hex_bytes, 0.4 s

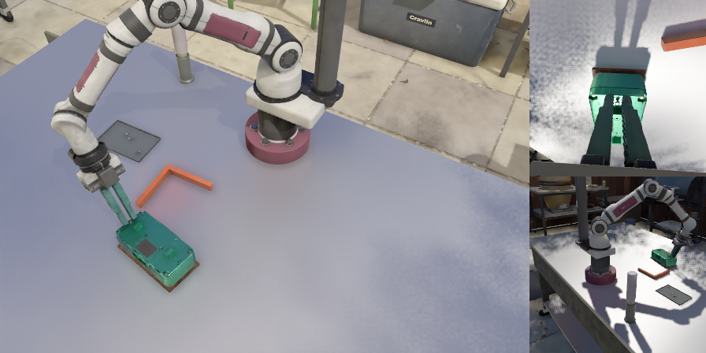R -306 863 606, 29 91 -29, 70 0 71, 10. Camera 936, -1 77 64, 100 1 0

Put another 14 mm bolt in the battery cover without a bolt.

7B582C6C17EF815867DFD
